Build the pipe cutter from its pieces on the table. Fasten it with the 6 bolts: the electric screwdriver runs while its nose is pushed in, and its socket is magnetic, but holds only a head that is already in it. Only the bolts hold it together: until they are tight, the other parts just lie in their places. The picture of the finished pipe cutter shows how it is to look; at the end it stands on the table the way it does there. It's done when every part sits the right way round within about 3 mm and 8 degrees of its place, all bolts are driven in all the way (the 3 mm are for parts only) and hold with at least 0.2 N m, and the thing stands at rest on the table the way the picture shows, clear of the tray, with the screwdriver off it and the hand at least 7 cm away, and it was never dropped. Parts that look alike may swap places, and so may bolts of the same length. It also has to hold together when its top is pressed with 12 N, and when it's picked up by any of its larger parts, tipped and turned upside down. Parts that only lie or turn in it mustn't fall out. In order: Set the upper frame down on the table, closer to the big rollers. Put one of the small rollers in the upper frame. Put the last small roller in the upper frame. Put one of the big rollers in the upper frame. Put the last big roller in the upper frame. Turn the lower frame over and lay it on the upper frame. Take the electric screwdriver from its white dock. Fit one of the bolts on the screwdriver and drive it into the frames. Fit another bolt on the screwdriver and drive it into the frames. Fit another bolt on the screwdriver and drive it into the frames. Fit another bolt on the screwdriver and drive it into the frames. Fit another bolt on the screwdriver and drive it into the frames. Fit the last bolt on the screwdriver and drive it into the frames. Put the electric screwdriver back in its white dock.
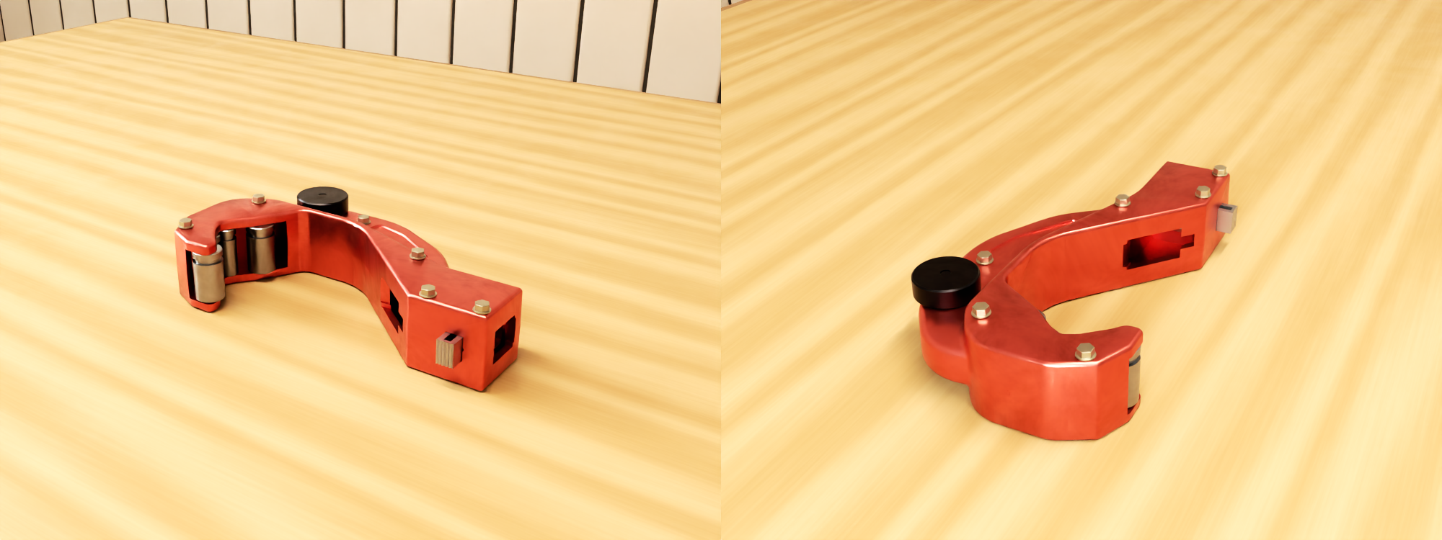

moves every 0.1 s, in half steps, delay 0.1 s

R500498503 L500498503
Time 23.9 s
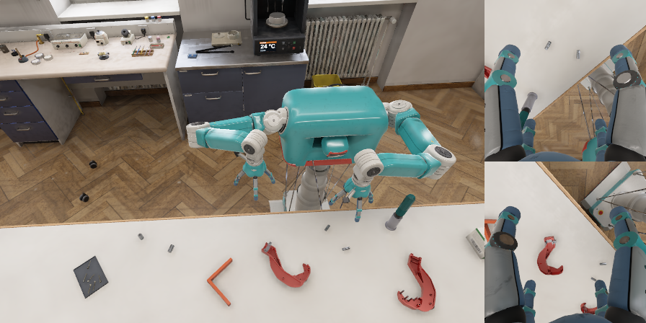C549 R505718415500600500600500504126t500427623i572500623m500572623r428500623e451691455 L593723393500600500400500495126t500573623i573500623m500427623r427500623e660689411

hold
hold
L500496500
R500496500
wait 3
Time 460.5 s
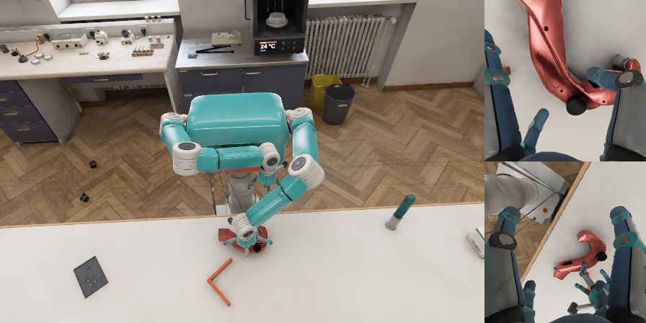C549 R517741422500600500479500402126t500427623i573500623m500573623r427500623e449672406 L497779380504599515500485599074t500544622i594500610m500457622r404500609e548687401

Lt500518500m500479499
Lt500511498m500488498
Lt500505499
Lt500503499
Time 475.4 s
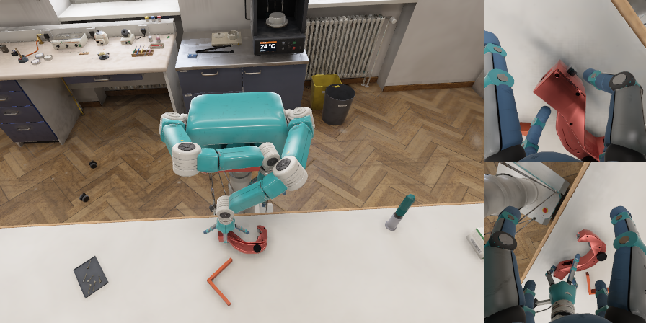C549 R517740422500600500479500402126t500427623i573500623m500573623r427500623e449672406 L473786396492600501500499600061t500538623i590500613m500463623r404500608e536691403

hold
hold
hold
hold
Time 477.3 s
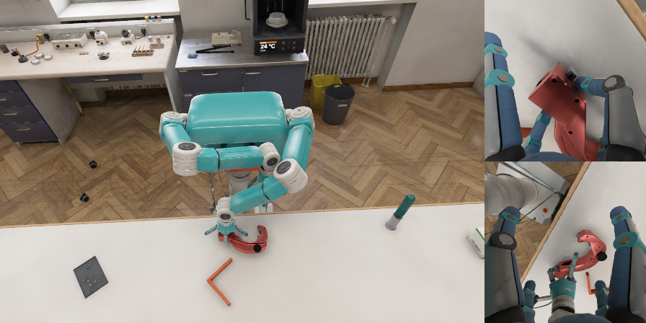C549 R517741422500600500479500402126t500427623i573500623m500573623r427500623e449672406 L473788396492600501500499600037t500525621i588500615m500475621r412500615e536694403

hold
Li497500502r504500502
Li499500501m500518493r505500503
Lr505500503
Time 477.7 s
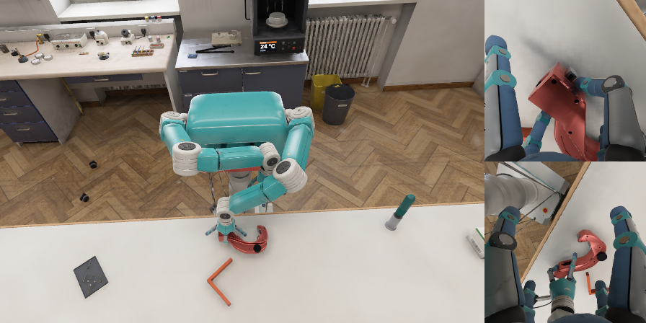C549 R517741422500600500479500402126t500427623i573500623m500573623r427500623e449672406 L473788396493600500500500600036t500524621i584500618m500475621r418500619e536694403

Lr504500502
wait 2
Lr502500500
Lr502500501
hold
Lt500491498m500517494
Lt500501502i498500501m500506500r501500501
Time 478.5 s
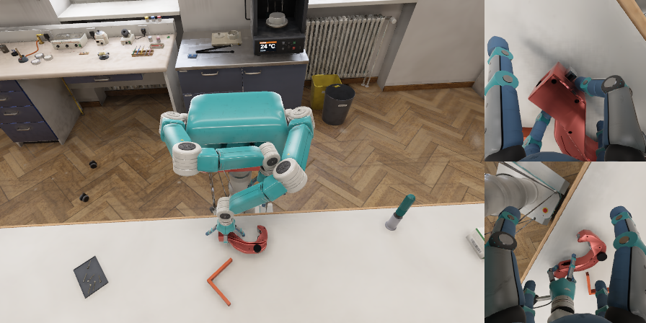C549 R517741422500600500479500402126t500427623i573500623m500573623r427500623e449672406 L473788396493600500500500600036t500524621i584500618m500475622r424500622e536694403

Lt500521506i494500503m500484506r502500501
Lt500538504i491500504m500462504r503500501
Lt500540501m500460502
Lt500530496i499500500m500467496
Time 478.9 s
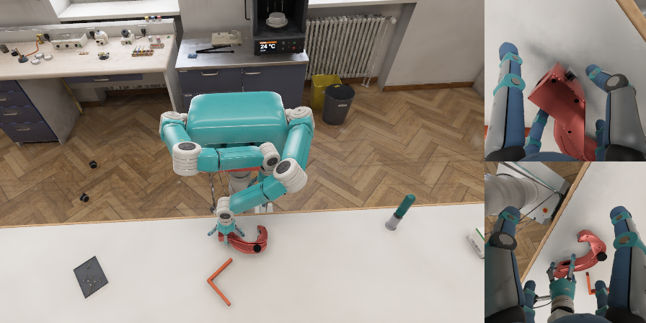C549 R517741422500600500479500402126t500427623i573500623m500573623r427500623e449672406 L473788396493600500500500600084t500551628i574500624m500453628r426500623e536694403

Li503500498m500481495
Lt500507497
hold
hold
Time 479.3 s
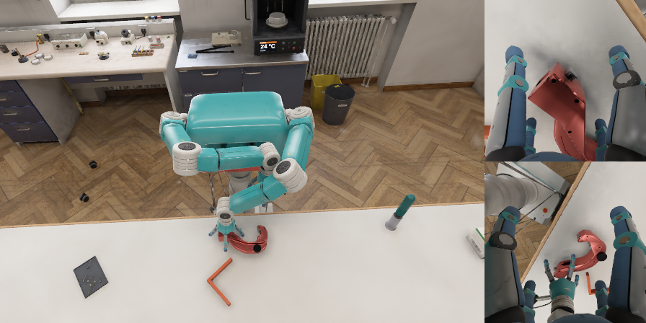C549 R517741422500600500479500402126t500427623i573500623m500573623r427500623e449672406 L473788396493600500500500600126t500572623i571500625m500428624r427500623e536694403

hold
hold
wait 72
Lt500499500i501500498r501500500
L500486500i501500498
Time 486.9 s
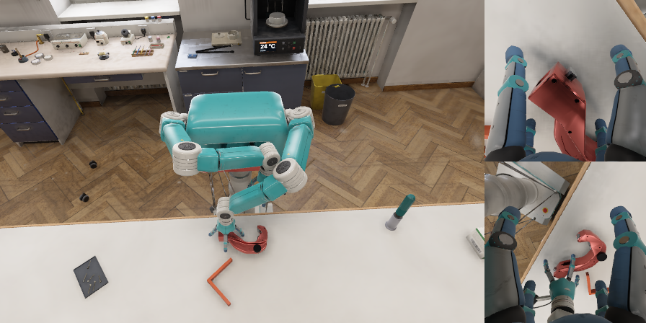C549 R517741422500600500479500402126t500427623i573500623m500573623r427500623e449672406 L473788396493600500500500600126t500573623i571500625m500427623r427500623e536694403

L500472500i502500498
L501454501i503500497
L503442503
L516436501
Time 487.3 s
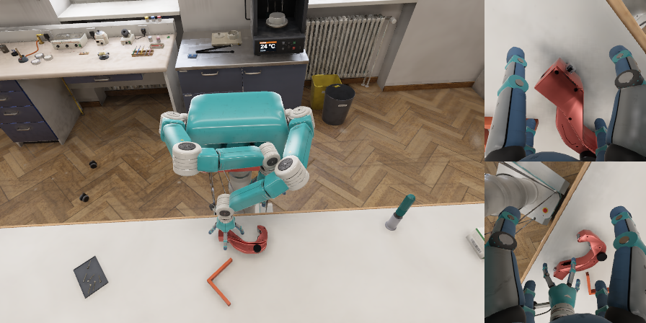C549 R517741422500600500479500402126t500427623i573500623m500573623r427500623e449672406 L473782396493600500500500600126t500572623i569500626m500427623r428500623e537690403

L533440503
L557448506
L580458508
L591464507
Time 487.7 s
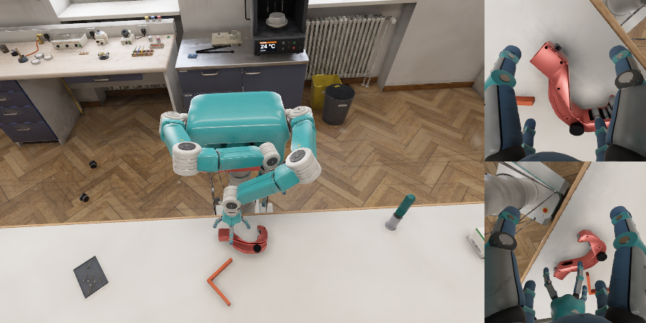C549 R517741422500600500479500402126t500427623i573500623m500573623r427500623e449672406 L482770397493600500500500600126t500572623i572500623m500427623r428500623e545680402

L592466505
L592468505
L591466504e586466524
L592466505
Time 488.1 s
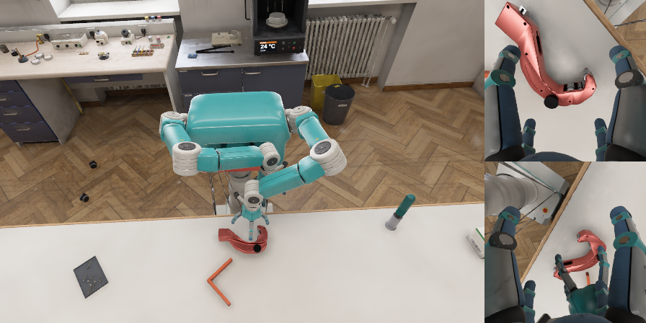C549 R517740422500600500479500402126t500427623i573500623m500572623r427500623e449672406 L502763397492600500500500600126t500572623i572500623m500427623r428500623e565672404

L595466511
Rm500507497 L597466512
Rm500511496 L611466512e607476554
R499496501500502497500m500514495 L492498503500504506500m500501500
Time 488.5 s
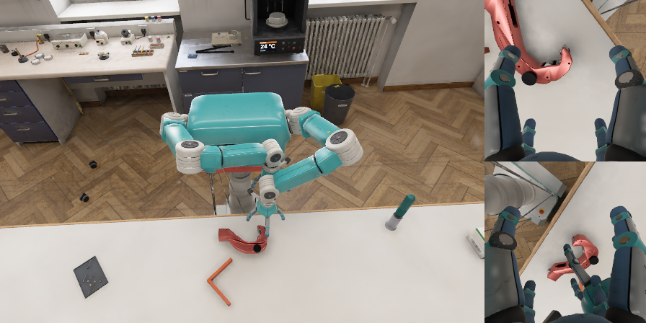C549 R521739423501600499486499401122t500427623i573500623m500563626r427500623e451672408 L516759398498600500497500600126t500572623i572500623m500427623r428500623e577667409

R506494500501502496500m500516494 L494496500
Rm500514494
Rm500511494
Rm500510495
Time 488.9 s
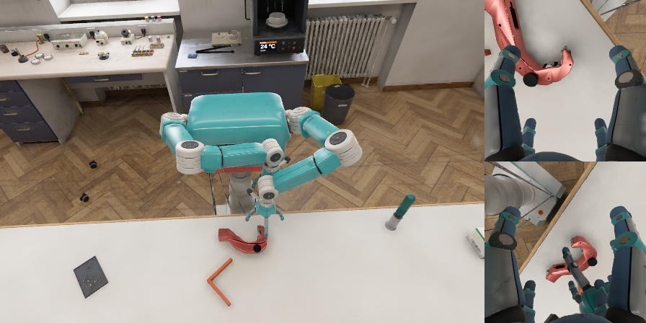C549 R522738424503600499488499401126t500428623i573500623m500572624r427500623e451672408 L515759398497600501497499600126t500572623i572500623m500429623r428500623e577667409

R496496496m500510495
Rm500510495
hold
L500500503497500503500
hold
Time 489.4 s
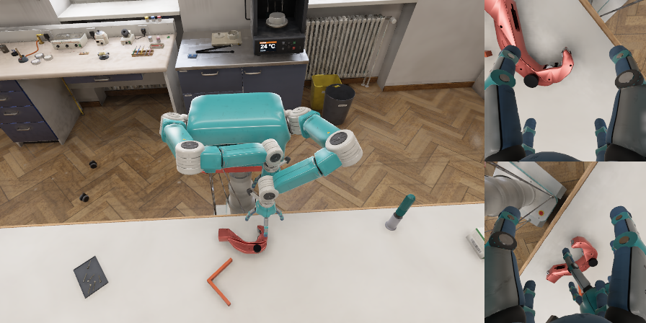C549 R522738424503600499487500401126t500427623i573500623m500573623r427500623e451673407 L515758398496600501498499600126t500572623i572500623m500429623r428500623e577667409

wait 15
Rm500509495
hold
hold
hold
hold
hold
Rm500510495
hold
hold
hold
hold
hold
Rm500511495
hold
hold
hold
Rm500509495
hold
Rm500508495
hold
hold
hold
hold
hold
hold
Rm500511495
hold
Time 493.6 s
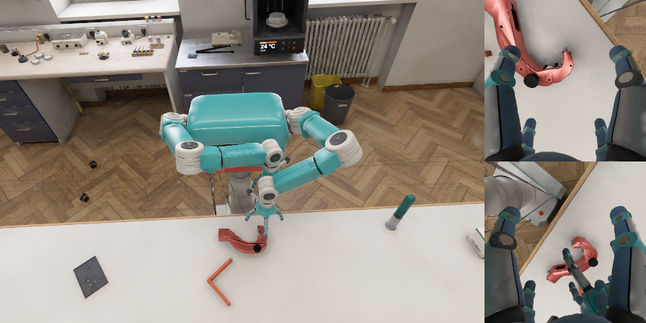C549 R522738424503600500487500401126t500427623i573500623m500573623r427500623e451673407 L515759398496600502497498600126t500572623i572500623m500429623r428500623e577667409

hold
hold
Rm500509496
hold
hold
hold
Rm500508496
hold
Rm500507496
hold
hold
Rm500508495
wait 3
Rm500510495
hold
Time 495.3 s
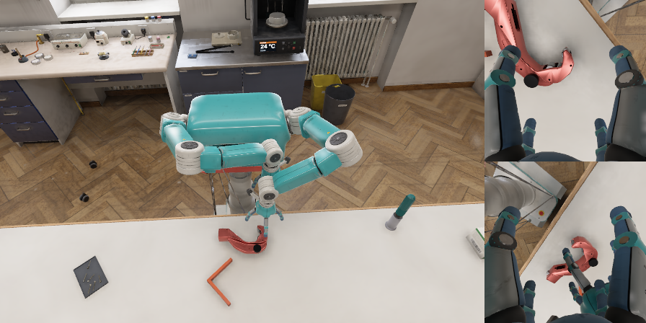C549 R522738424503600499487500401126t500427623i573500623m500571623r427500623e451673407 L515759398496600501497498600126t500572623i572500623m500429623r428500623e577667409

Rm500511495
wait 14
Rm500509496
hold
hold
Rm500508496 Lt500498500i498500500m500501500r502500500
Rm500507496 L500498494t500497501i496500501m500503501r504500501
L498500482t500486504i479500505m500520505r520500505
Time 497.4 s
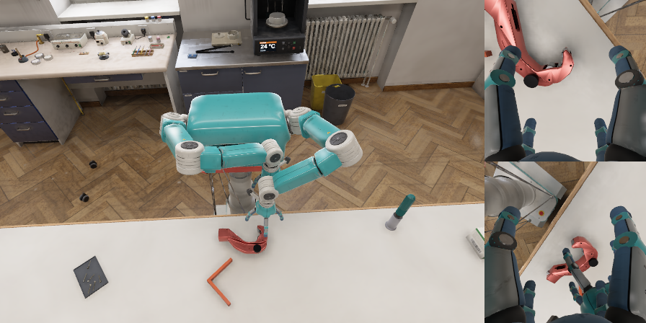C549 R522738424503600499487500401126t500427623i573500623m500574623r427500623e451673407 L515759398496600501497498600126t500571623i571500623m500429623r429500623e577667409

L494500468t500471504i458500503m500542503r542500503
Rm500504497 L491500459t500458500i440500493m500561493r560500493
Rm500501499 L489498455t500466496i450500488m500550488r550500488
Rm500495502 L491496454t500523496i532500496m500468496r468500496
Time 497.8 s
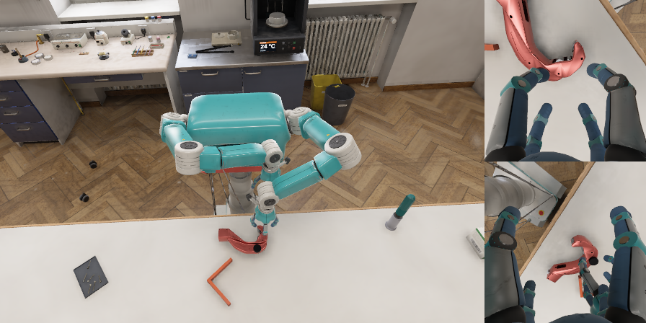C549 R521738423503600499486500401126t500427623i573500623m500580620r427500623e450673407 L514759390495600500498499600048t500536627i525500625m500475625r475500625e577670408

Rm500494503 L496494453
Rm500494503 L505492456
Rm500496502 L524484462m500478496
L547476469e532490513
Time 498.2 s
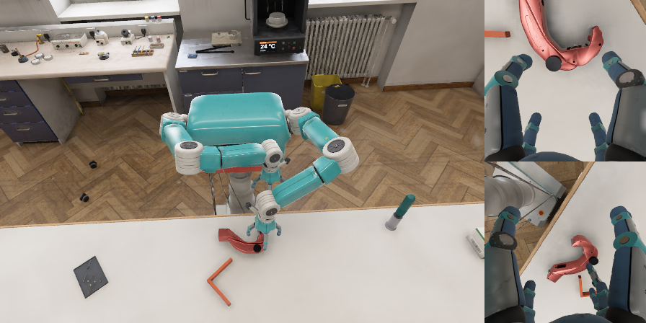C549 R521738423503600499485500401126t500427623i573500623m500574622r427500623e450672407 L514758380495600500498500600114t500565624i562500625m500438625r438500625e576673406

L567468474
L581462479
L586460483
L584462485
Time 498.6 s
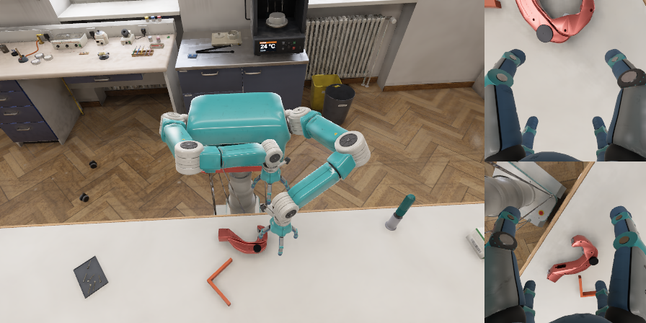C549 R521738423503600499485500401126t500428623i573500623m500573623r427500623e451672407 L529752374495600500498500600120t500567623i567500623m500434623r434500623e586671411

L586464489
L592464494e556486543
L591462501
L585460510
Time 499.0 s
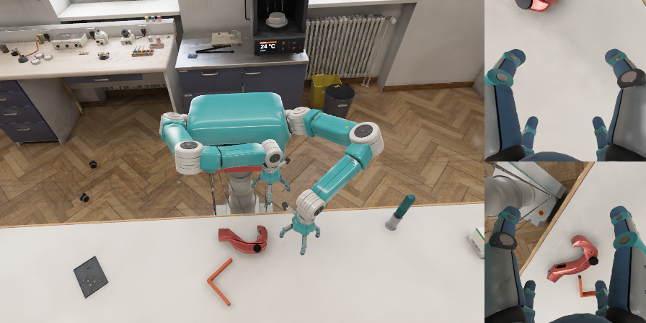C549 R521738423503600499485500401126t500428623i573500623m500573623r427500623e451672407 L549745372495600500498500600120t500567623i567500623m500434623r433500623e599668419

L584460517
L587460520
L588460526
L586460527e541492562
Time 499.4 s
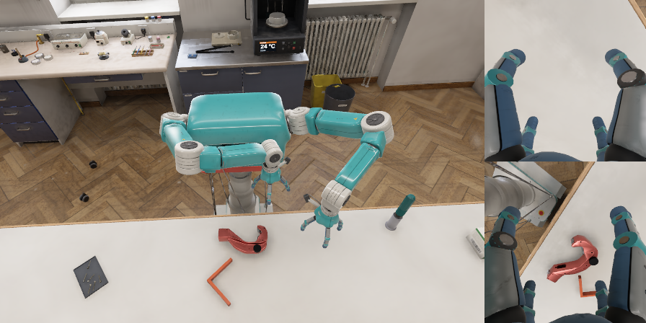C549 R521738423503600499485500401126t500428623i573500623m500573623r427500623e451672407 L567737375495600500498500600120t500567623i567500623m500434623r433500623e611667431

L579462523
L570466518
L554474514
L539480511
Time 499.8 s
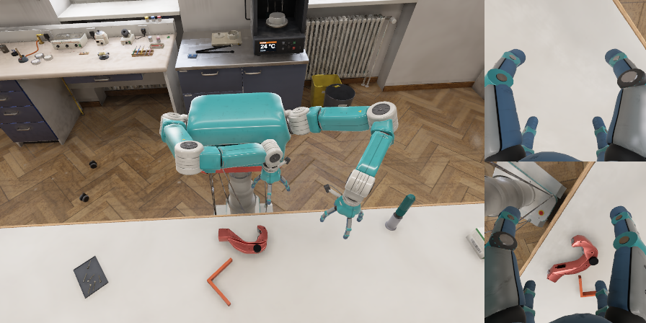C549 R521738423503600499485499401126t500428623i573500623m500573623r427500623e450673407 L584730380495600500498500600120t500567623i567500623m500434623r433500623e619666443

L520486508
L507492504
hold
hold
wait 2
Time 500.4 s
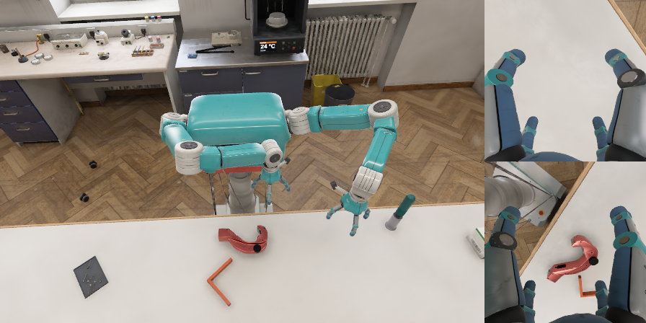C549 R521738423503600499485500401126t500428623i573500623m500573623r427500623e450672407 L588728381495600500498500600120t500567623i567500623m500434623r433500623e621667446

hold
hold
hold
hold
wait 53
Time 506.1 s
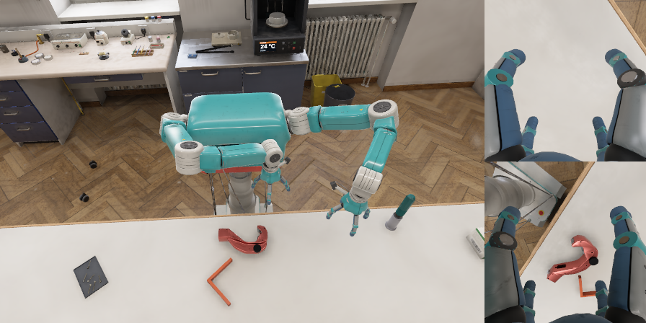C549 R521738423503600499485500401126t500428623i573500623m500573623r427500623e450673407 L588728381495600500498500600120t500567623i567500623m500434623r433500623e621667446

hold
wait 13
Le507516498
Le511528497
Le511530497
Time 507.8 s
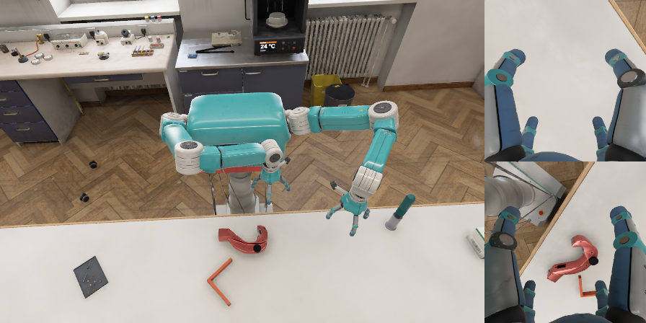C549 R521738423503600499485499401126t500428623i573500623m500573623r427500623e450672407 L588728381495600500498500600120t500567623i567500623m500434623r433500623e622668446

Le510530495
L499496501e510530495
Le507530495
Le507530495
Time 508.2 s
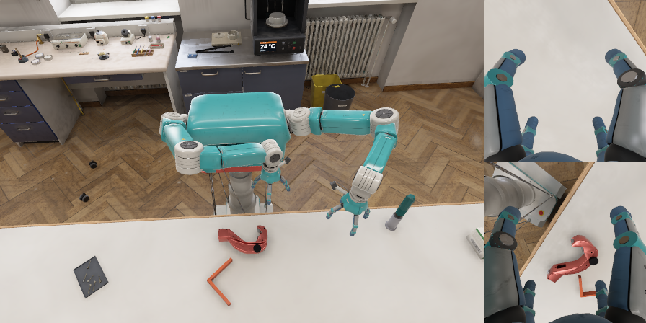C549 R521738423503600499485499401126t500428623i573500623m500573623r427500623e451672407 L588728381495600500498500600120t500567623i567500623m500434623r433500623e624674445

Le505530494
Le505530494
Le505532494
L506496503e506526500
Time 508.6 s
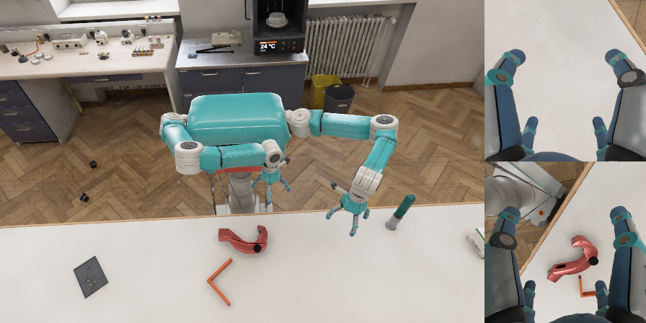C549 R521738423503600499485500401126t500428623i573500623m500573623r427500623e450673407 L588728381495600500498500600120t500567623i567500623m500434623r433500623e625681444

L517496508
L536492514
L555486520
L572486528
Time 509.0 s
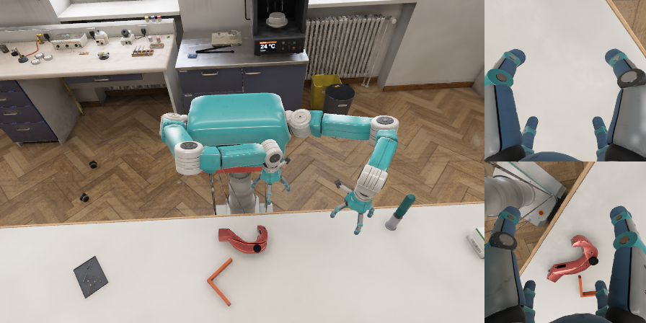C549 R521738423503600499485500401126t500428623i573500623m500573623r427500623e450673407 L593727383495600500498500600120t500567623i567500623m500434623r433500623e627684446

L587484533
L592482535
L592482538
L588484537
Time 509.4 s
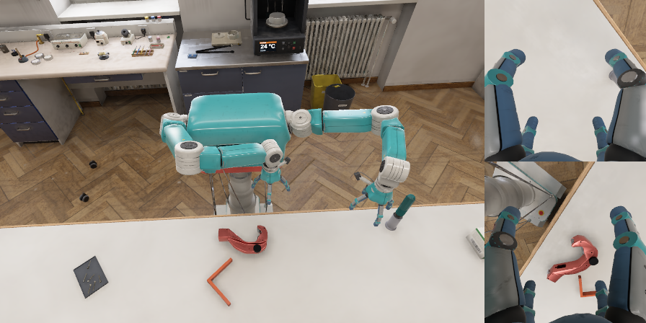C549 R521738423503600499485500401126t500428623i573500623m500573623r427500623e450673407 L612724389495600500498500600120t500567623i567500623m500434623r433500623e630681458

L584486536
L578490533500488500500
L572492528501464499500
L565494524503446497500
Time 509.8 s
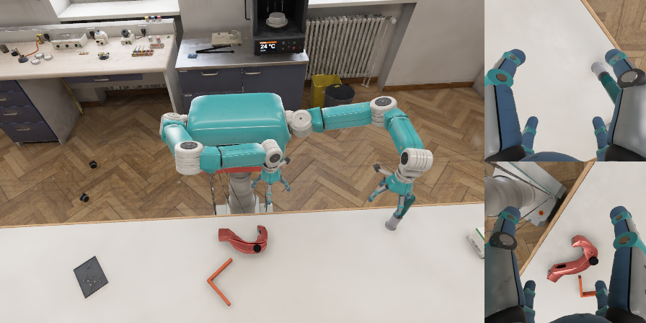C549 R521738423503600499485500401126t500428623i573500623m500573623r427500623e450673407 L630722396495600499491500600120t500567623i567500623m500434623r433500623e632678468

L562498521503438497500
L562500524501436496500
L564502525500436497500
L562500524500438497500
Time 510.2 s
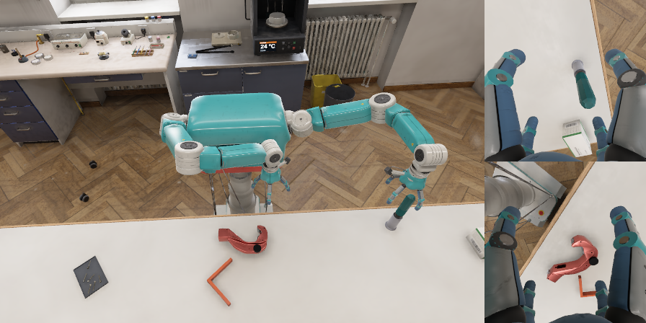C549 R521738423503600499485500401126t500428623i573500623m500573623r427500623e450673407 L644723401497600499447499585120t500567623i567500623m500434623r433500623e632677472

L562502524501438499500
L555502523501444499500
L542500519500456497500
L528498514500470497500
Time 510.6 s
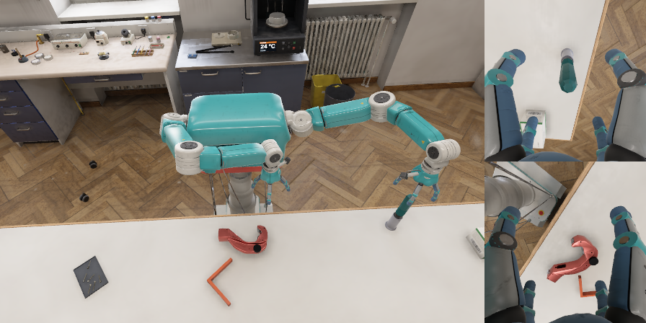C549 R521738423503600499485500401126t500428623i573500623m500573623r427500623e450673407 L657724406499600499416500554120t500567623i567500623m500434623r433500623e632677474

hold
hold
hold
hold
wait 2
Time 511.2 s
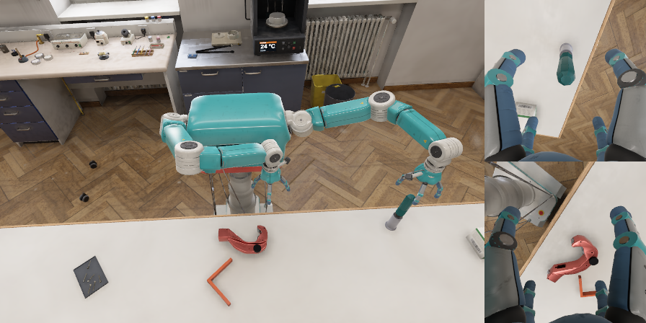C549 R521738423503600499485499401126t500428623i573500623m500573623r427500623e450673407 L659724407500600499411500546120t500567623i567500623m500434623r433500623e632677475

hold
hold
hold
hold
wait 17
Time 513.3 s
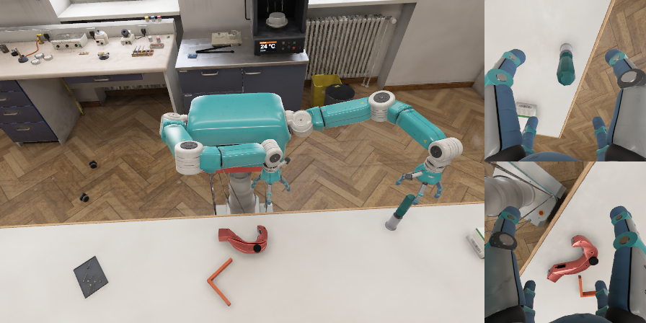C549 R521738423503600499485499401126t500428623i573500623m500573623r427500623e450673407 L659724407500600499411500546120t500567623i567500623m500434623r433500623e632677475

hold
hold
hold
hold
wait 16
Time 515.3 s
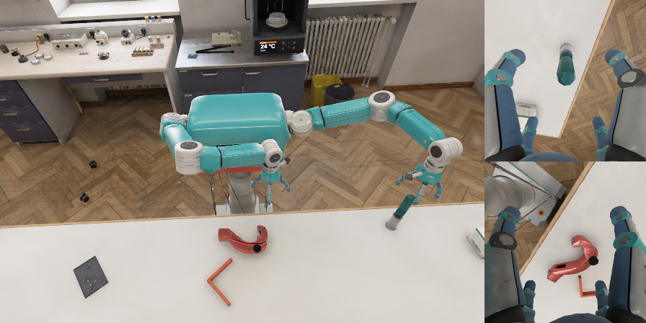C549 R521738423503600499485499401126t500428623i573500623m500573623r427500623e450673407 L659724407500600499411500546120t500567623i567500623m500434623r433500623e632677475

hold
L500506503500494500500
L500520503500488500500
L500532500500484500500
L500538500500480500500
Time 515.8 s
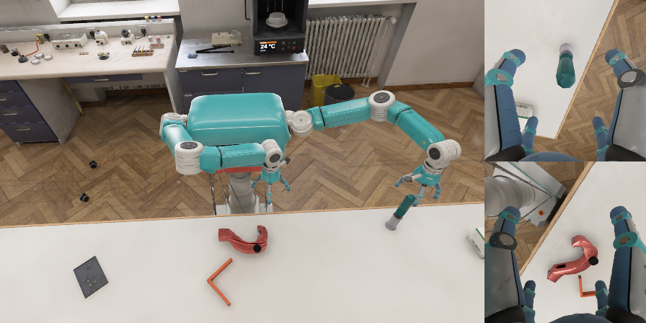C549 R521738423503600499485499401126t500428623i573500623m500573623r427500623e450673407 L659727407500600499409500541120t500567623i567500623m500434623r433500623e632677475

L500542500500478500500
L500542503500478500500t500498500i498500500m500501500r501500500
L499540501500482500500t500497501i496500501m500503501r503500501
L499538501500488500500t500486502i481500503m500519503r519500503
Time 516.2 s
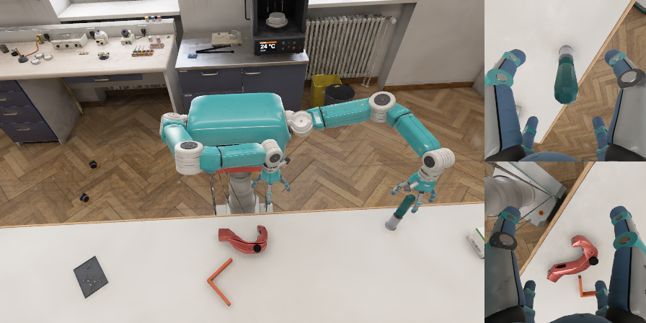C549 R521738423503600499485499401126t500428623i573500623m500573623r427500623e450673407 L659737407500600499403500526118t500566623i566500623m500434623r434500623e632678475

L499536501500492500500t500476501i465500501m500535501r535500501
L500534503t500466498i451500494m500549494r549500494
L500530503t500473496i461500491m500539491r540500491
L499528501t500466486i461500477m500539477r539500477
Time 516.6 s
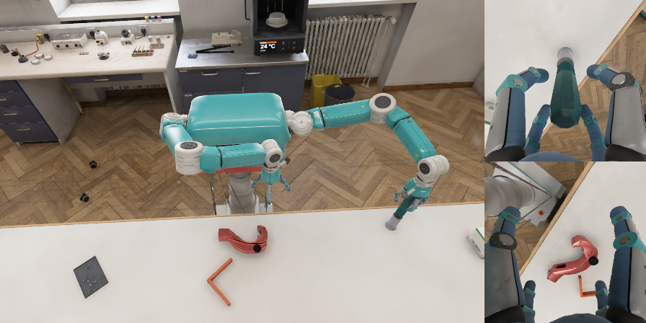C549 R521738423503600499485499401126t500428623i573500623m500573623r427500623e450673407 L659745407500600499402500521052t500537624i528500623m500472624r472500623e633680474

L500522500t500479490i480500486m500520486r520500486
L500524503t500486492i480500487m500518488r520500487
L501528501t500493497i485500493m500514493r515500493
L501532501t500501502i497500501m500502501r503500501
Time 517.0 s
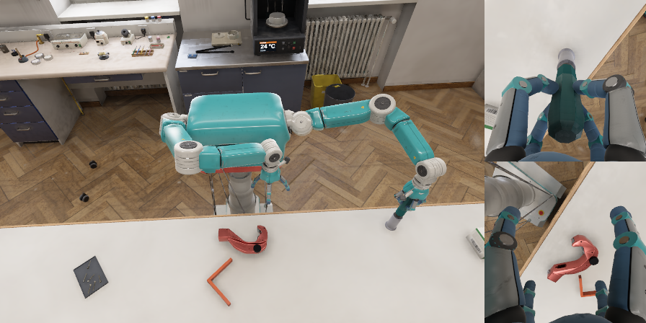C549 R521738423503600499485499401126t500428623i573500623m500573623r427500623e450673407 L659748407501600498402501521026t500521617i520500617m500481617r480500617e633680474

L501534501t500510505i510500505m500489505r490500505
Lt500512505i513500506m500486506r487500506
Lt500511504i514500505m500485505r486500505
Lt500505502i508500502m500492502r492500502
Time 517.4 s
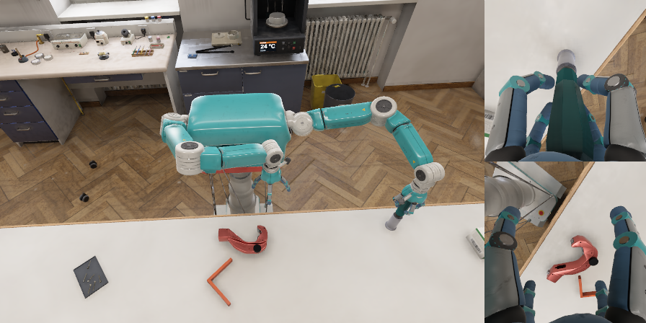C549 R522738423503600499485500401126t500428623i573500623m500573623r427500623e450673407 L659754407500600499402500521045t500530622i528500622m500472622r471500622e633682473

Li502500501m500498501r498500501
Lt500499500
Li499500500r501500500
hold
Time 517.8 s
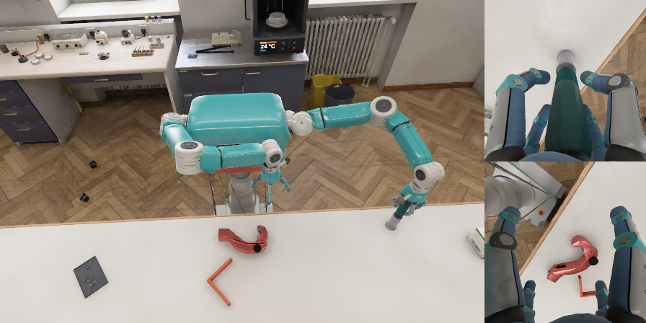C549 R522738423503600499485500401126t500428623i573500623m500573623r427500623e450673407 L659753407500600499402500521053t500533623i533500624m500467623r467500624e633682473

hold
L501498501
L501500501t500499500i498500500m500502500r501500500
L499502501t500495500i494500500m500506500r506500500
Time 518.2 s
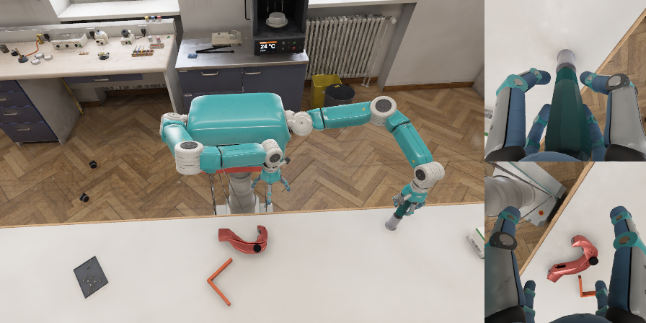C549 R521738423503600499485499401126t500428623i573500623m500573623r427500623e450673407 L659753407500600499402500521052t500533623i533500624m500467623r467500623e633682473

Lt500495500
Lt500495500i494500500m500506500r506500500
Lt500495500i494500500m500506500r506500500
Lt500495500i494500500m500506500r506500500
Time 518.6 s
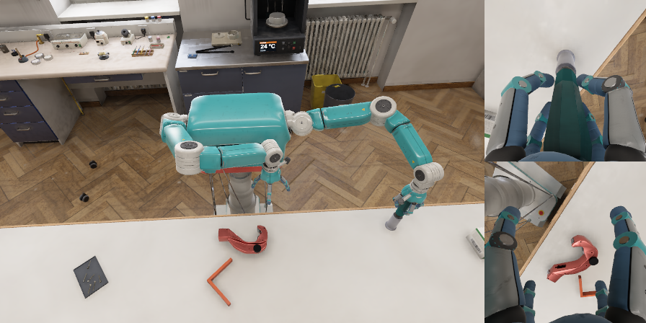C549 R521738423503600499485499401126t500428623i573500623m500573623r427500623e450673407 L659754407500600499402500521040t500527623i527500624m500473623r473500623e633682473

Lt500495500i494500500m500506500r506500500
Lt500495500i493500500m500506500r506500500
Lt500495500i494500500m500506500r506500500
Lt500499499i497500499m500502499r503500499
